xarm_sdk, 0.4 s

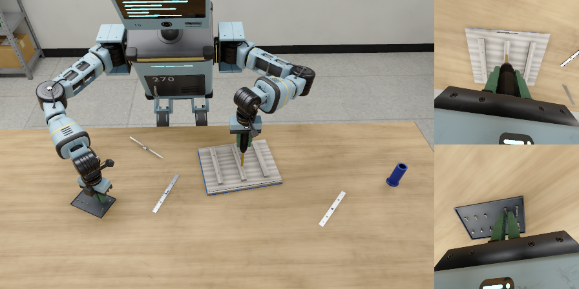R 602 -282 787, 0 0 -100, 41 91 0, 7. L 488 271 954, 0 1 -100, -1 -100 -1, 29. Base. Camera 1349 127 1871, -68 3 -73, 5 100 0
right.set_servo_cartesian([601.5, -282.0, 786.5, -179.9, 0.3, 156.0])
right.set_gripper_position(55)
left.set_servo_cartesian([487.5, 271.0, 953.5, -179.7, 0.0, -0.8])
left.set_gripper_position(227)
base.move(0.0, 0.0, 0.0)

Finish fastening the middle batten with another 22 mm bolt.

right.set_servo_cartesian([598.0, -281.4, 774.0, -179.9, 0.3, 156.1])
right.set_gripper_position(66)
left.set_servo_cartesian([485.7, 269.4, 945.5, -179.7, 0.0, -0.8])
left.set_gripper_position(3)
base.move(0.0, 0.1, 0.0)
